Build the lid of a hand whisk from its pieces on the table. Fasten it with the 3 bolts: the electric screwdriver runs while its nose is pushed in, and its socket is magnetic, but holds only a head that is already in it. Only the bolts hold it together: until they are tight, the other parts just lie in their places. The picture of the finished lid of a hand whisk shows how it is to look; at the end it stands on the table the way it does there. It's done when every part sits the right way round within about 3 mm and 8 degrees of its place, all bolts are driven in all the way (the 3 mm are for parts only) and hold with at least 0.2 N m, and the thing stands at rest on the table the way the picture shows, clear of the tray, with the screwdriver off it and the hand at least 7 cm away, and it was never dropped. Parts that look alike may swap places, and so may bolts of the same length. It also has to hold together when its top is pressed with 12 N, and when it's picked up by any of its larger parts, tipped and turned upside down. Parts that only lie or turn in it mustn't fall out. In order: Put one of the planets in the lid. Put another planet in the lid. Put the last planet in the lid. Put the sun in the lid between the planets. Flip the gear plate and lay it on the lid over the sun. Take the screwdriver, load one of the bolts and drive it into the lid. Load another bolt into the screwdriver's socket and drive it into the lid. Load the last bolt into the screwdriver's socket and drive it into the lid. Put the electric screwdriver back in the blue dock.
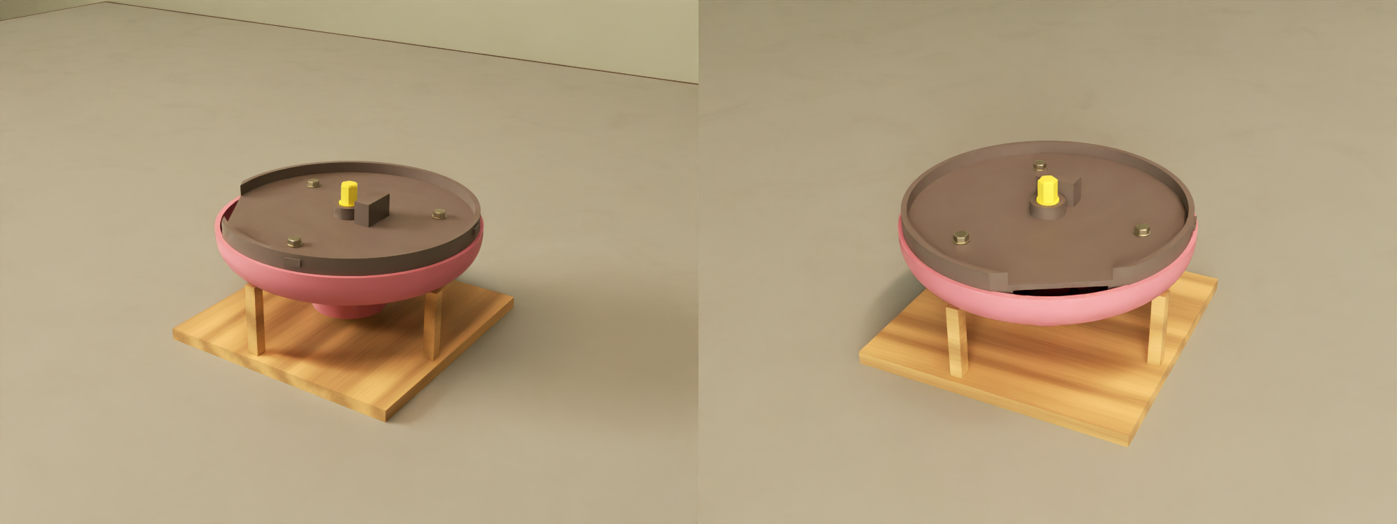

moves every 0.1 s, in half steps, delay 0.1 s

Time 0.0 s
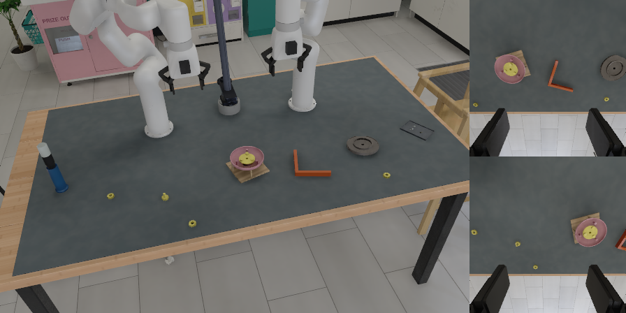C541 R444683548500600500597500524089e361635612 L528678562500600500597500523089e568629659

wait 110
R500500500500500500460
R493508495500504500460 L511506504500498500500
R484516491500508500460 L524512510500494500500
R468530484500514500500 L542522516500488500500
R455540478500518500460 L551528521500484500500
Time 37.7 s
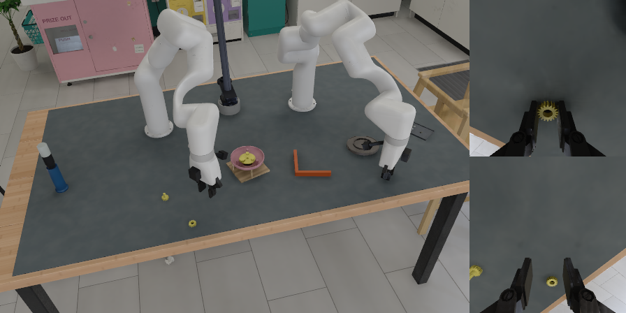C541 R455750488499600500582501442039e444650587 L620765525500600500557500582024e563649595

R452520420500480498500
R460520430500484498500e497534442
R468526449500490500500
R479526467
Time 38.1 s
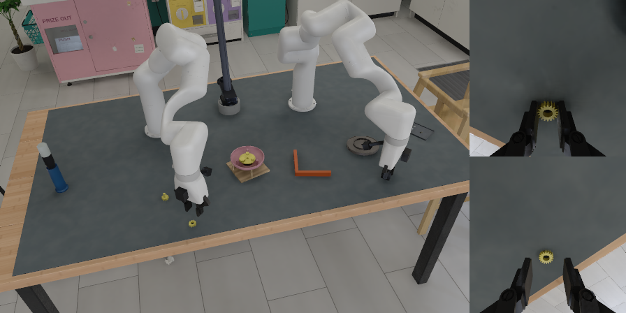C541 R447754474500600501588501452039e444657574 L620765525500600500557500582024e563649595

R488524482
R497518494
hold
hold
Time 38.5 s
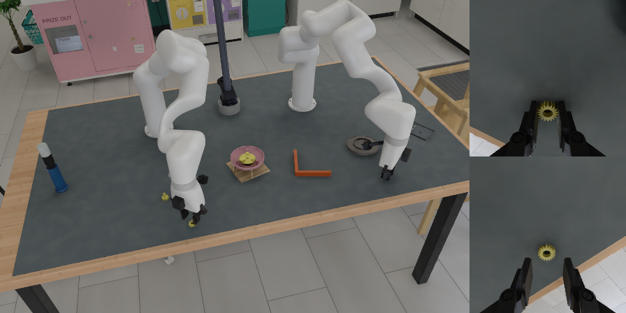C541 R445758472500600500588500452039e444659571 L620765525500600500557500582024e563649595

R500500500
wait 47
R500504500 L500500500
R501518504500496500500 L500484500
R501532508500494500500 L496464501
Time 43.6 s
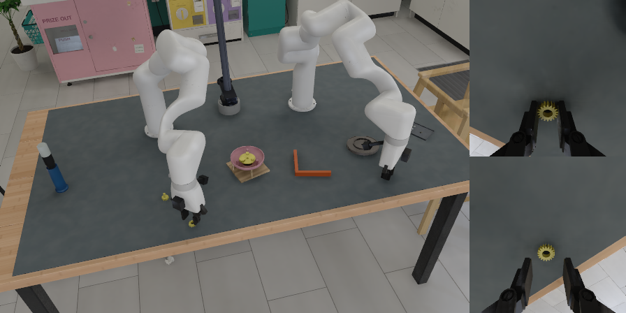C541 R445759472500600500588500453039e444659571 L620765525500600501557500582024e563649595

R501534508 L487440498
R498524502 L472438503
R498516502 L450448505503498504500
R500510502 L429462510
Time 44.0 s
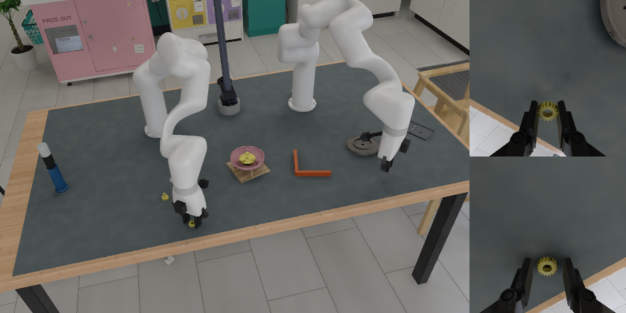C541 R445765473500600500589500455039e444661570 L614752525499600500557501582024e560642602

R500504498 L409478513505498505500
R500504498 L401486513
L399492513503500506500
R498504500500500500462 L398492509503500506500
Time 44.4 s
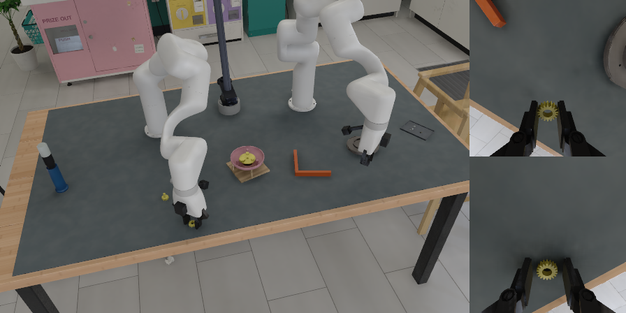C541 R446765473500600500589500455039e444661570 L594749528496600502556500583024e556637610

L396490510503498506500
L393488506503498504500e477488527
L396490510503498506500
L394492510505500505500
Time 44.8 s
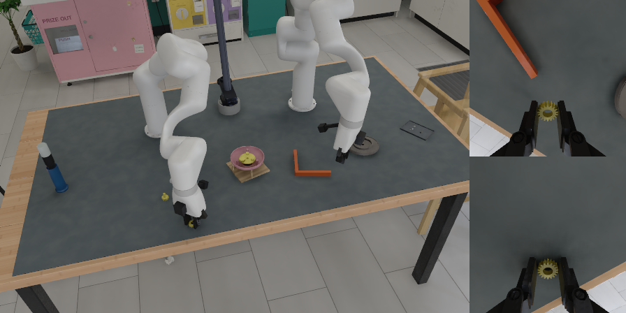C541 R445765473500600500589500455024e444661570 L572747530493600504555501584024e552634617

L399494513505498505500
L393494514
L397494514503498504500
L398492511503498506500
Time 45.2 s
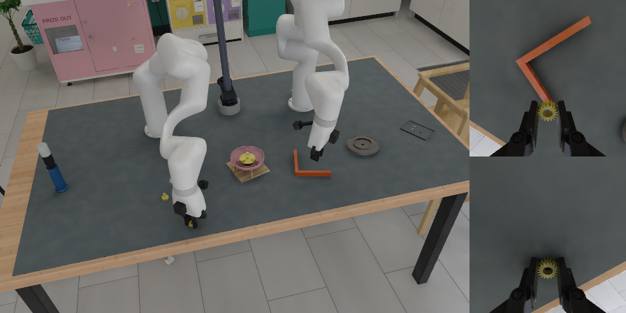C541 R445765473500600500589500455024e444661570 L550745532490599506554500584024e549632621

L394492512503500506500
L390490513503500506500
L396490512503498506500
L402490509503498506500
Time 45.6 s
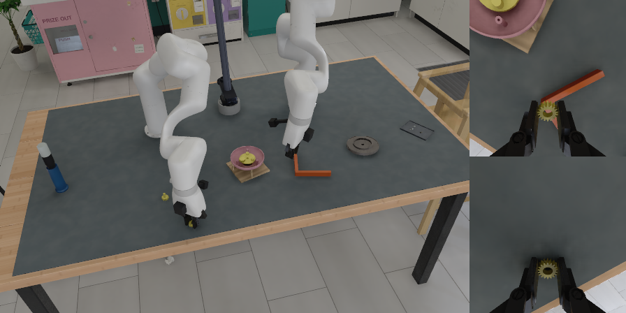C541 R445765473500600500589500455024e444661570 L528743535486599508553500585024e546632622

L400494509
L398498511503500504500
L409500511503498506500
L423506511503498506500
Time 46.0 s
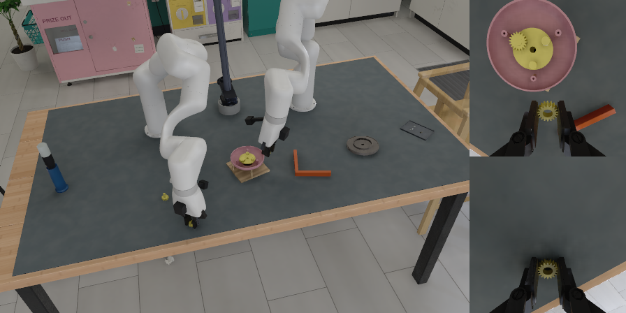C541 R445765473500600500589500455024e444661570 L507743537483598510552500585024e542633621

L438516508e474510491
L458524504
L482526501
L496520499
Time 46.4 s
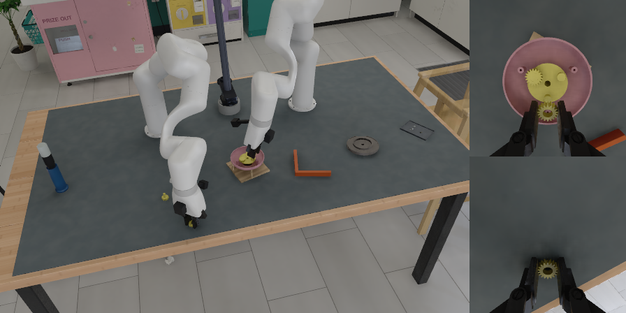C541 R445765473500600500589500455024e444661570 L497747538482598511552500586024e538635619

L502512500
L502504500
hold
hold
hold
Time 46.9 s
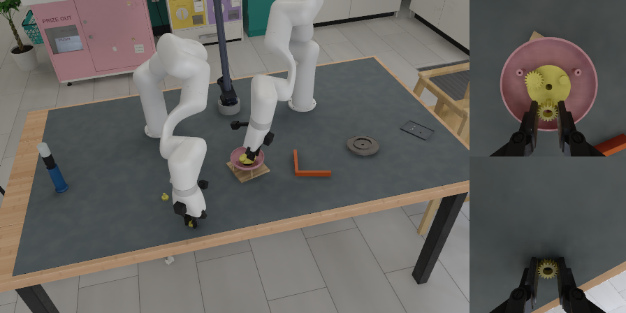C541 R445765473500600500589500455024e444661570 L498748538482598511552500586024e537635618

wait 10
L500502500
L500506500
L502510500
L502512500500498500500
L502512500
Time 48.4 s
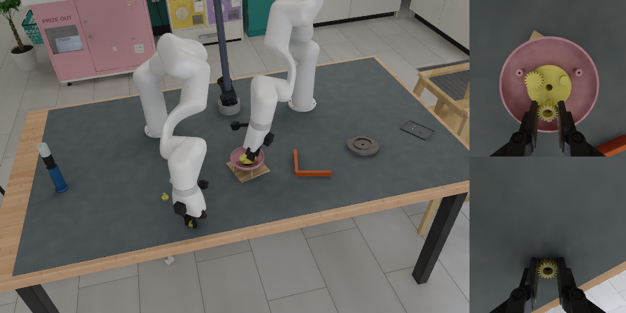C541 R445765473500600500589500455024e444661570 L498750538482598511552500586024e537635617

L500508502
L500504502
L500504500
hold
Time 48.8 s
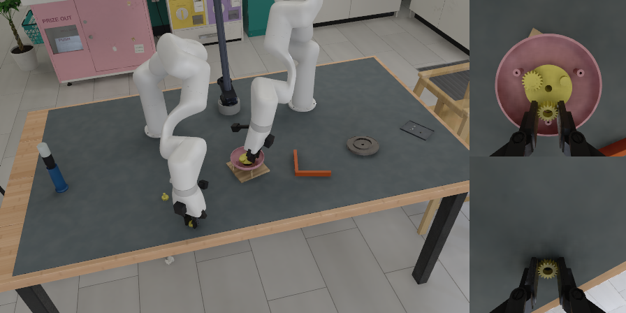C541 R445765473500600500589500455024e444661570 L498751538482598511551500586024e537636617

hold
L498504502
hold
L497504505497502494500
L495504505493502487500
L494502503488500482500
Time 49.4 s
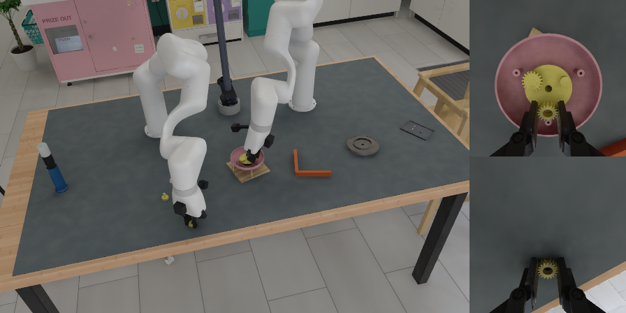C541 R445765473500600500589500455024e444661570 L498752538484598510552500586024e536636618

L496500501486500480500
L498500500488500482500
L498504500491500487500
L500506500494500491500
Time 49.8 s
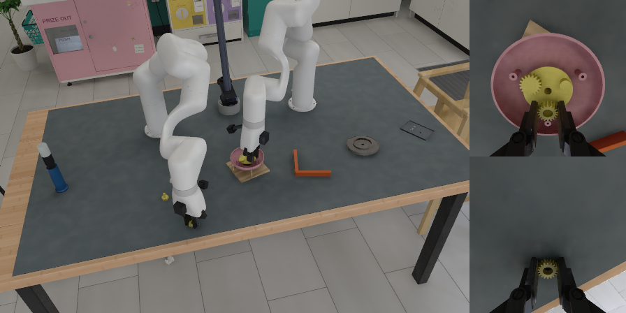C541 R445765473500600500589500455024e444661570 L497752539497600501551500586024e534635620

L502508502
hold
hold
hold
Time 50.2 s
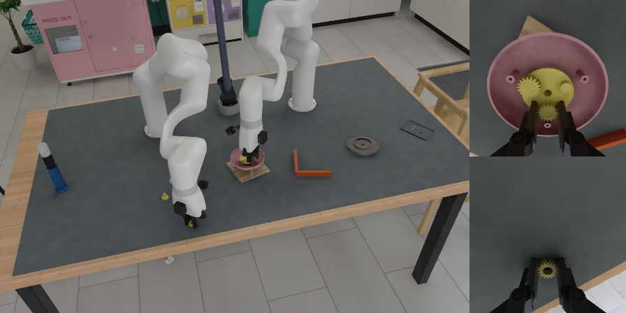C541 R445765473500600500589500455024e444661570 L497753539500600500552500586024e534635620

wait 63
L500502500500500500515
L500502500500500500508
L500500500
hold
hold
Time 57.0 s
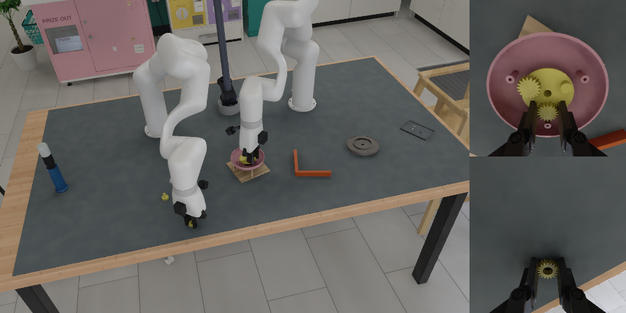C541 R445765473500600500589500455024e444661570 L497753539500600500552500586032e534635620

hold
R502504500
R502492502
R503474504e500490512
R505450507 L500488500
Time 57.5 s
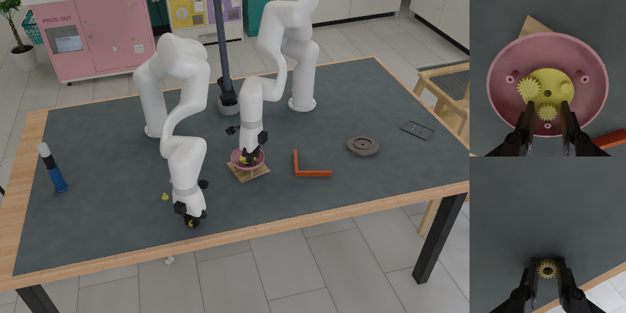C541 R445763473500600500589500455024e444660571 L497753539500600500552500586032e534635620

R511438514 L500472498
R521442533502496500500 L502452498
R532450551504492501500e496466545 L507442503502500500540
R539466568506490501500 L528452507502498500540
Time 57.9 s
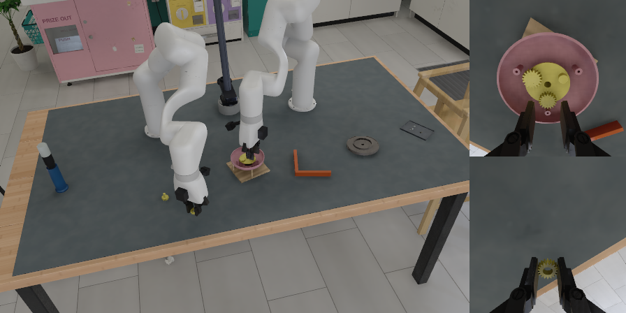C541 R449751480500600501590500457024e443653579 L498745539500600500552500586032e537633624

R550476580508486500500 L555468512500494500540
R551486584508486500500e494472552 L583494519500490500540
R553488586508488500500 L592504525500488500538
R556486589508488499500 L603514529502488500500
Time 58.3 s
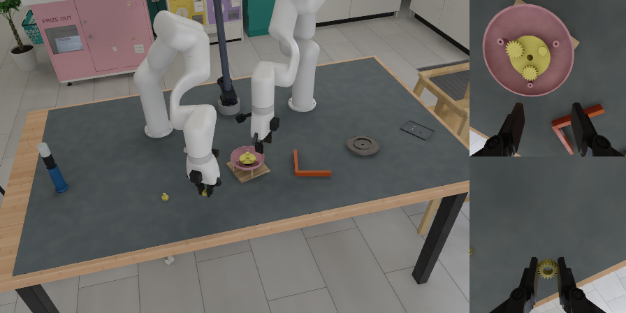C541 R460747497500600506594502466024e441646590 L513741543500600500546500589067e546630630

R556484591510488498500 L605514529500488500500
R553486588510488500500e482478542 L601512528500490500500
R557488585508488499500 L601508526500488500500
R559490584508486499500 L603510527502488500500
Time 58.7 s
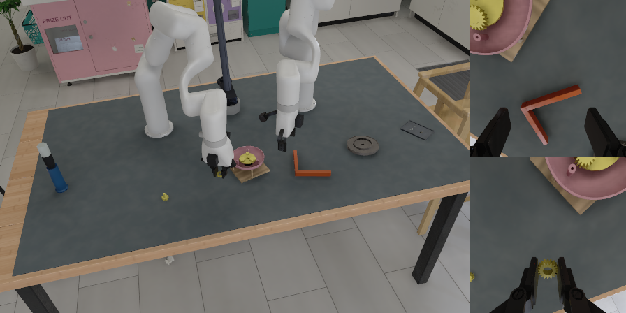C541 R472744516500599512597503474024e436640600 L535744549500600500539500592087e555628637

R559490582508488499500e483486530 L603512527502488500500
R559490586508486499500 L607514528500488500500
R555490583508486499500 L597512528500488500500
R551492574507488497500e489492518 L599510530500488500500
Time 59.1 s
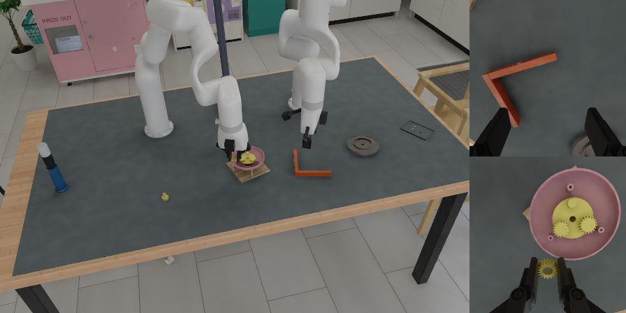C541 R483742533500599517599502484024e432637605 L556746555500600500531500595087e560627643

R548502570510488498500 L601506530500488500500e527502525
R538512552506490499500 L603508527500488500500
R527518534 L600510524500490500500
R515522524 L604512523500488498500
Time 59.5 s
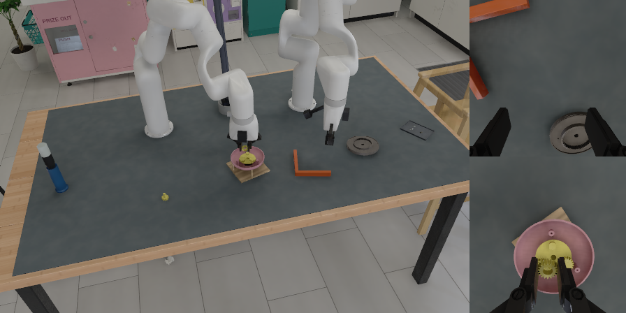C541 R492744545500598521600502491024e432637608 L578748561499600500522500597087e565628646

R504522509 L604512521500488498500
R498514500 L597514520500488500500
L593518519500486500500
R502500500 L570518517
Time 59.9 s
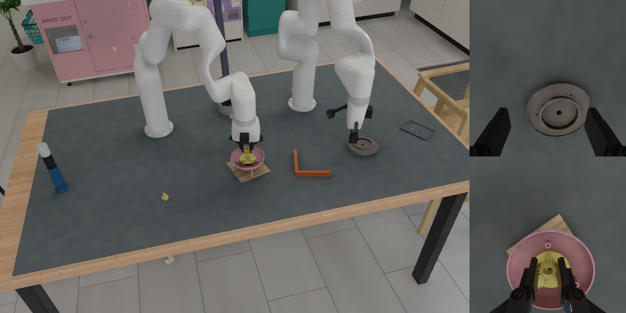C541 R492747546500598521600502490024e433638608 L598751565499600500514500599087e564628642

L556516514500494498500
L536518509
L515522505
L504516501
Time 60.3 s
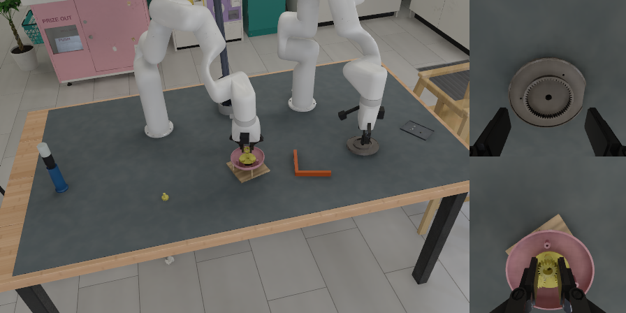C541 R492747546500598521600502490024e434638608 L607755568499600500511500599087e562628635

hold
hold
hold
hold
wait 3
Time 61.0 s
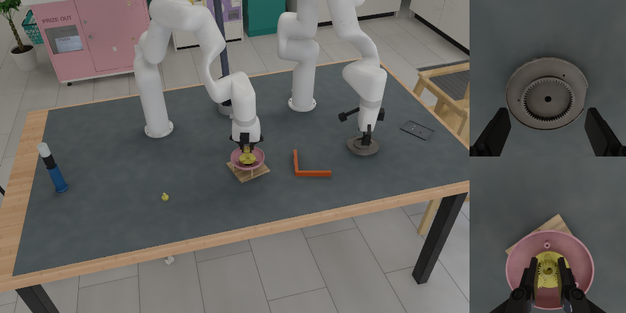C541 R492747546500598521600502490024e434638608 L607756568500600500511500599087e562628634

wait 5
R500502500
R500506500
R500510502502500500500
R500512502
R500510500
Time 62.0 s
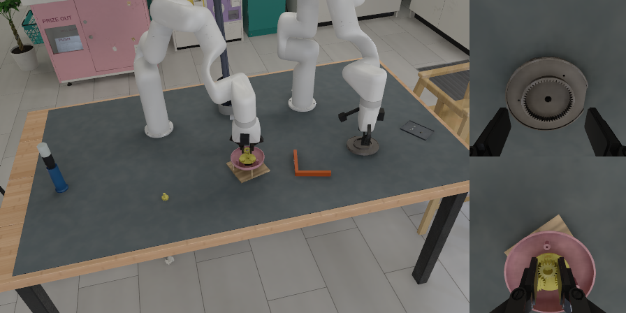C541 R492749547500598521600502491024e435639608 L607756568500600500511500599087e562628634

R500508500
R500506500
R500506502
hold
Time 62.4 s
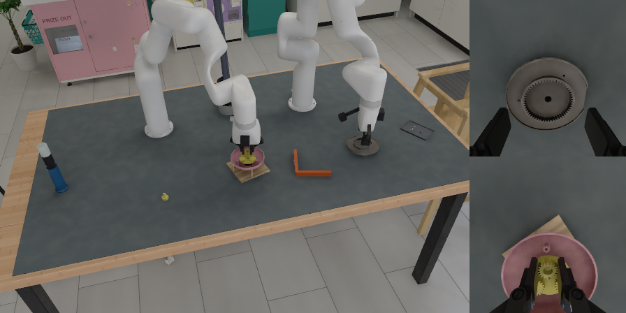C541 R492750546500598521600502490024e435639608 L607756568500600500511500599087e562628634

R501504504
R501504504
hold
R499502504496500501500
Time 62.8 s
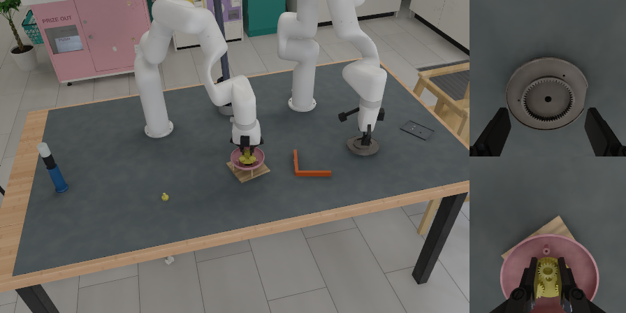C541 R492751547500598521600502490024e436639608 L607756568500600500511500599087e562628634

R499502504488500500500
R501502504480500502500e487492527
R500502502478500500500
R500502500478500500500
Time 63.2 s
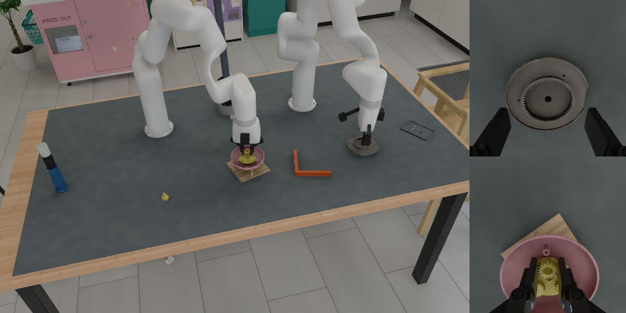C541 R492752548500600510600501491024e433638612 L606756568500600500511500599087e562628634

R500504498482500499500
R500506500488500500500
R500508498494500501500
R500508498
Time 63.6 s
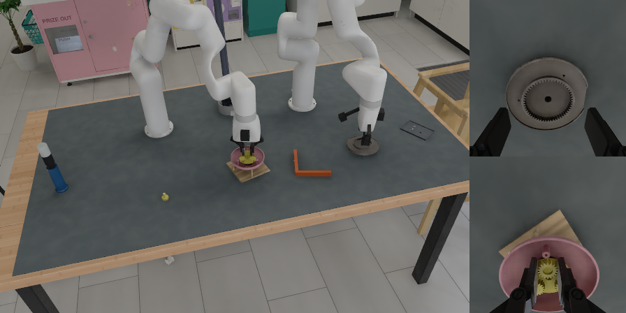C541 R492753548500600500600500490024e432637615 L607756568500600500511500599087e562628634

hold
R500502500
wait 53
R500502500500500500515 L500502500
R500502500500500500507 L500514500496500499500
L500524502489500496500
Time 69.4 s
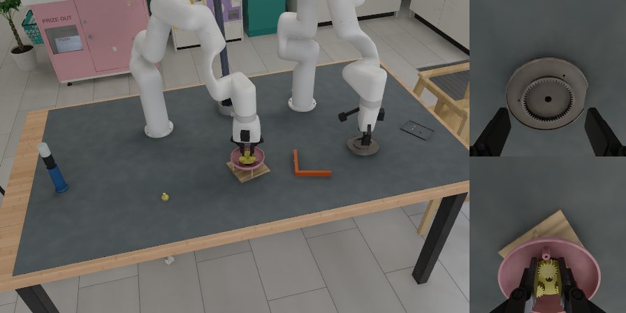C541 R492753548500600500600500490024e432637615 L607756567500600499511501599087e561629633

L501528504489500496500
L502524502491500498500
L500518500
R500498500 L500512500
